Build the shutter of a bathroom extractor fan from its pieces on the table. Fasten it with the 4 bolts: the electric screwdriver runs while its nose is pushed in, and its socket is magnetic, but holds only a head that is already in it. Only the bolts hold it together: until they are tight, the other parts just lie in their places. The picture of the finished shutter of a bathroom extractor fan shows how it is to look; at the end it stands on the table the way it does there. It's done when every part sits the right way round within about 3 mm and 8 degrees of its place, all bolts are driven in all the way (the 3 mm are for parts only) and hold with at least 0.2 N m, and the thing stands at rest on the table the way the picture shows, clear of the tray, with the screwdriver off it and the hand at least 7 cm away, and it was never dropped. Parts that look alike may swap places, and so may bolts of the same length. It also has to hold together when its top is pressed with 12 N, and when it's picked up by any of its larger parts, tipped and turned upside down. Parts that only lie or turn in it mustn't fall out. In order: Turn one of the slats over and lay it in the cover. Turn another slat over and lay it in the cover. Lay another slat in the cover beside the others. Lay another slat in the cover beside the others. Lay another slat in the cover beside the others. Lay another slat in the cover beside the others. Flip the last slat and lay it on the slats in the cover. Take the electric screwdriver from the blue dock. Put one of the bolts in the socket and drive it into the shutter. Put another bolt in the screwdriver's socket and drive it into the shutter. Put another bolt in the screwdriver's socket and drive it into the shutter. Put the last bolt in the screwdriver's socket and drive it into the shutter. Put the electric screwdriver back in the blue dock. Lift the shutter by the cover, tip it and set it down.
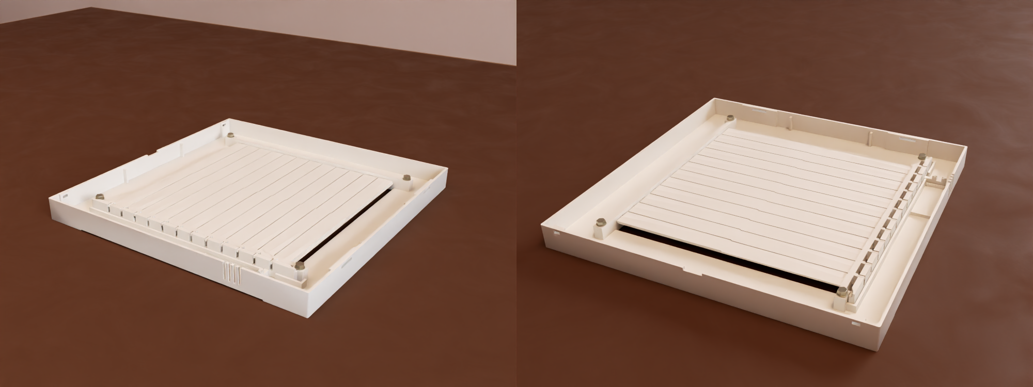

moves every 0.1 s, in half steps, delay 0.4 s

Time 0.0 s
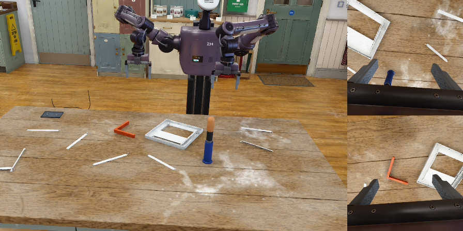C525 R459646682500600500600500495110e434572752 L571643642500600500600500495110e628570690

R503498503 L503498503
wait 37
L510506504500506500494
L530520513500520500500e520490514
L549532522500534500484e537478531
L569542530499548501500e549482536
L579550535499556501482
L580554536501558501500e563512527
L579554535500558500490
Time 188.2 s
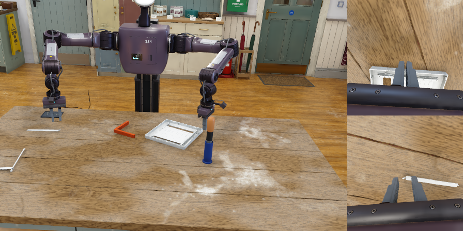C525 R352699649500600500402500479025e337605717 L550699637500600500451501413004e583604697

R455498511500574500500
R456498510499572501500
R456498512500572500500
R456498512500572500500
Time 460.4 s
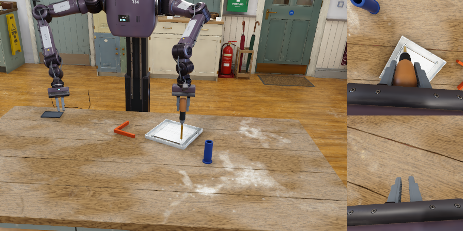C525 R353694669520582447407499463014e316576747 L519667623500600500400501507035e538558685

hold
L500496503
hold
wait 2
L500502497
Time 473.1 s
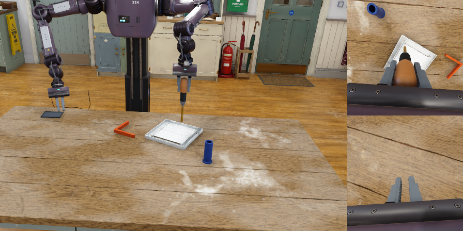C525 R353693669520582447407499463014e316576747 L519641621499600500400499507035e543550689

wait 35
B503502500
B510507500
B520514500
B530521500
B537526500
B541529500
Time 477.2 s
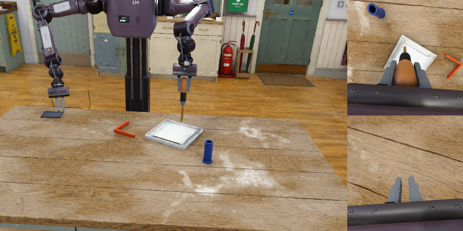C525 R354693669521582446407499463014e316576747 L519640621500600499400500507035e543550688

B542530500
B539528499
B535525499
B528520500
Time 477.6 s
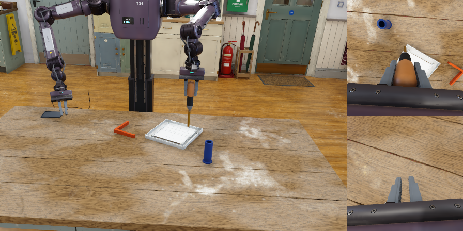C525 R363694654521582447407500463014e324576734 L528641605499600500400499507035e550551675

B520514500
B510507500
hold
hold
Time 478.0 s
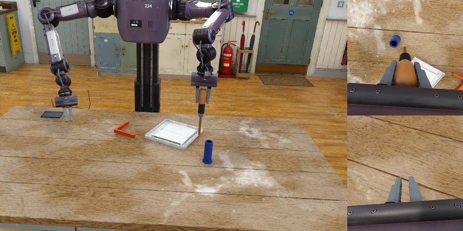C525 R374693636520582447407499464014e335576716 L539641587499600500400499507035e562550657

hold
hold
hold
hold
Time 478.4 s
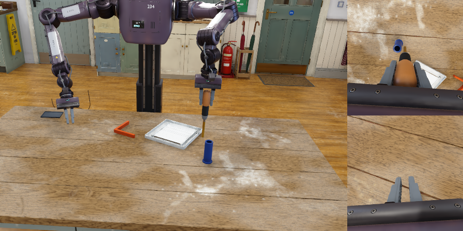C525 R376693632520582447407499464014e339575710 L541641583499600500400499507035e566550652

hold
hold
hold
R500498503
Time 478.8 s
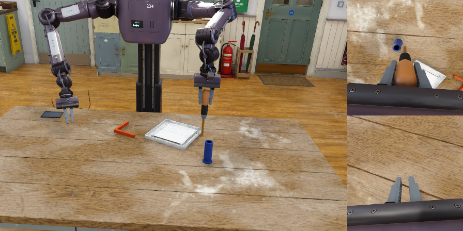C525 R376694632520582447407499464014e339576710 L541641584499600500400499507035e565550651

hold
hold
L511488511
L532468530e524478521
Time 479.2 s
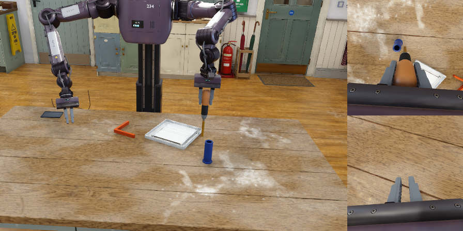C525 R376693632520582447407499464014e339576710 L541641584499600500400499507035e566550651

L541472539500500500500
L535502536
L524518521
L510510507501500499500
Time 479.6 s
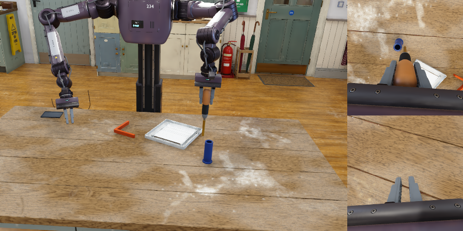C525 R376694632520582447407500464014e339576710 L542639585500600500400500507035e566550652

L500500500
hold
hold
hold
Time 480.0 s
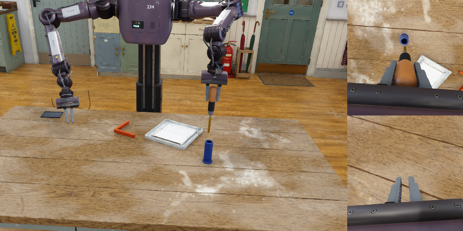C525 R376693632520582447407499464014e338576710 L549640591499600500400499507035e573548658

hold
hold
hold
hold
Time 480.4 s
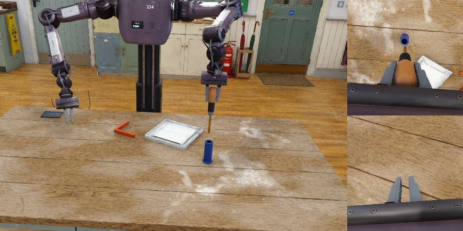C525 R376693632520582447407499464014e338576710 L549640591500600500400500507035e573549658

L500508497e489500489
L503526489
L503542486
L501550490
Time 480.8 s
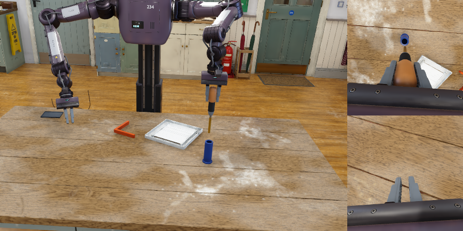C525 R376693632520582447407499464014e338576710 L549640591500600500400500507035e573549658

L500552494
L500556500
L500558503
L501558504
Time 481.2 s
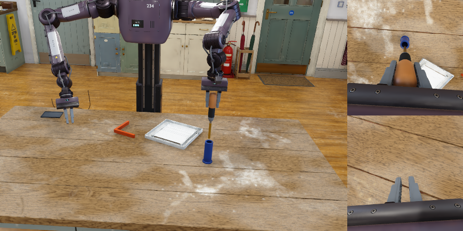C525 R376694632520582447407499464014e339576710 L549647588500600501400500507035e570551655

L499554504
L500544503
L500524503
L499506504
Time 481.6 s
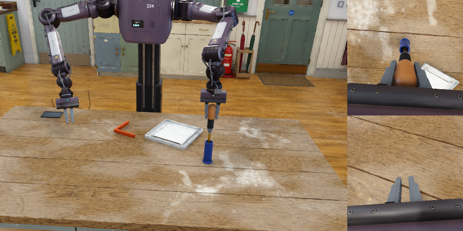C525 R376693632520582447407499464014e339576710 L549661587500600501400500507035e567557652

hold
hold
hold
hold
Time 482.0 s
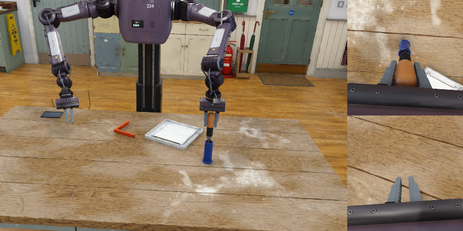C525 R376693632520582447407499464014e339576710 L549670587500600500400500507035e565563651

L501498501
L503502503
L501506504
L501508504
L501508504
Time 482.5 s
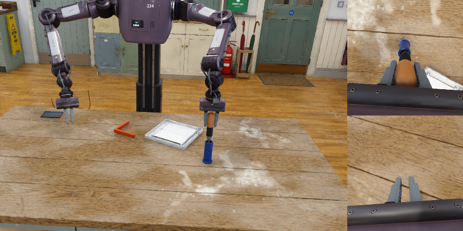C525 R376693632520582447407499464014e339576710 L549669587500600500400500507035e565563651

L501508504
L503508503
L503508503
L500508503
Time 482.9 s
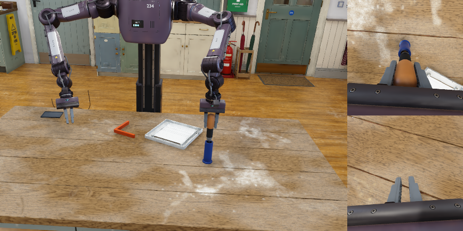C525 R376693632520582447407499464014e339576710 L549671587500600500400500507035e564564650

L500508503
L500506503
hold
hold
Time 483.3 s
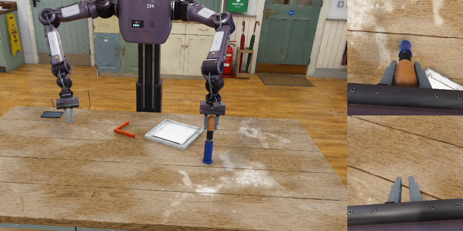C525 R376693632520582447407499464014e339576710 L550674587500600500400500507035e564565650

hold
hold
hold
L501502501499500501527
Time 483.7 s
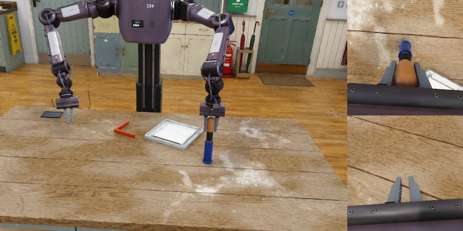C525 R376693632520582447407499464014e339576710 L550675587500600500400500507035e563566650

hold
hold
L500502503499500499500
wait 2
L500494503
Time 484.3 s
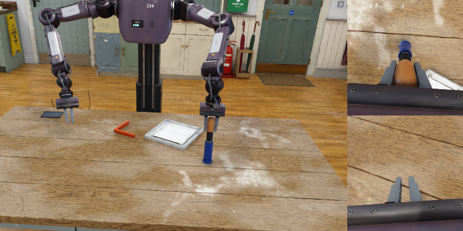C525 R376693632520582447407499464014e339576710 L550675587500600500400500507040e563566650

L500476503
L501452504
L501438504e508464503
Re500504497 L500432503
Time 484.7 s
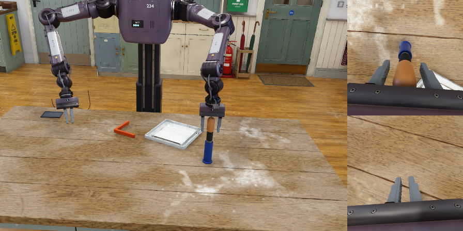C525 R376693632520582447407499464014e339576710 L550676587501600500400501507062e563566650

L501432501e507466504
Re499506501 L501434504
L500440500e500470503
L501456504
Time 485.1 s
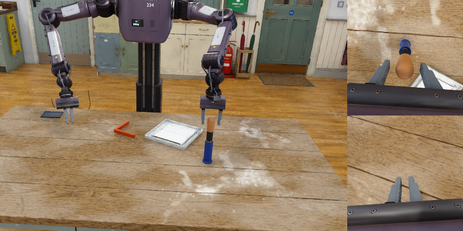C525 R376693632520582447407499464014e339575709 L549665587500600499400500507062e566561651

L501470501
hold
L501500501
hold
